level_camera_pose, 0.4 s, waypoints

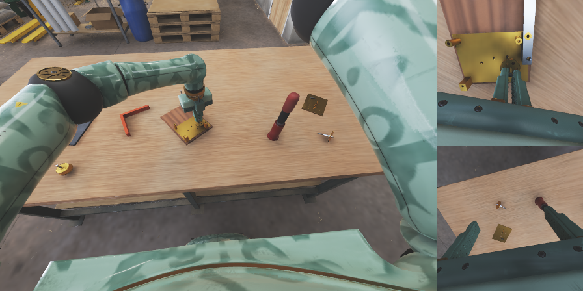R 381 123 261, 0 100 0, -100 0 -9, 110. L -84 450 423, -2 100 1, 89 2 45, 8. Base. Camera 505, 0 84 54, 100 0 0
R595531315500600500400500491110 L479613356498600501589502545008 B500500500

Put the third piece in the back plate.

L479613356497600501588502548000
